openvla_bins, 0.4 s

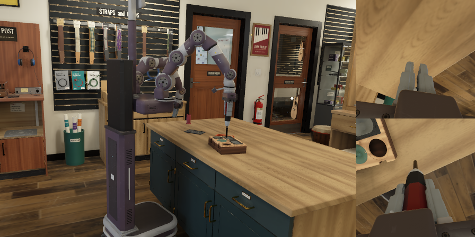R 289 -30 1652, -3 98 19, 16 19 -97, 31. L -29 -26 2389, -23 91 34, -59 14 -80, 9. Base. Camera 554, 3 -98 -19

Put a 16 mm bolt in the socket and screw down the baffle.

132 132 126 128 128 129 0 132 128 125 128 128 128 25 154 88 93
